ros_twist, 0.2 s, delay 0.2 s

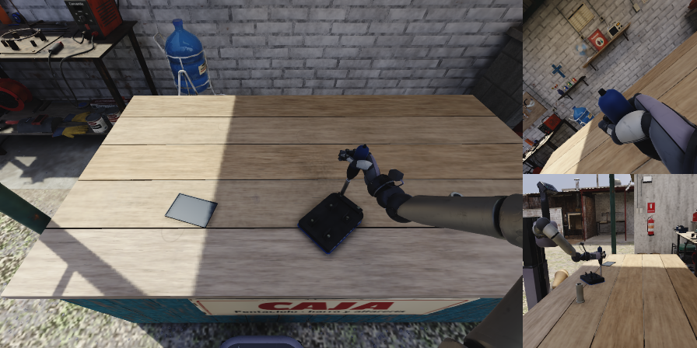R 583 -232 211, 50 87 2, 87 -50 -6, 0, tips 12 40 101, 17 38 103, 4 39 102, -10 41 100. Base. Head 0 50. Camera 129 -3 662, 64 0 -77, 0 -100 0

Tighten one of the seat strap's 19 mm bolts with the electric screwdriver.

twist: {linear: {x: 0.001, y: -0.001, z: -0.002}, angular: {x: 0.00, y: 0.00, z: 0.00}}
gripper: {position: 0.000}
thumb: {thumb_x: 0.000, thumb_y: 0.000, thumb_z: 0.000}
index: {index_x: 0.000, index_y: 0.000, index_z: 0.000}
middle: {middle_x: 0.000, middle_y: 0.000, middle_z: 0.000}
ring: {ring_x: 0.000, ring_y: 0.000, ring_z: 0.000}
cmd_vel: {linear: {x: 0.000, y: 0.000}, angular: {z: 0.00}}
head: {pan: 0.00, tilt: 0.00}
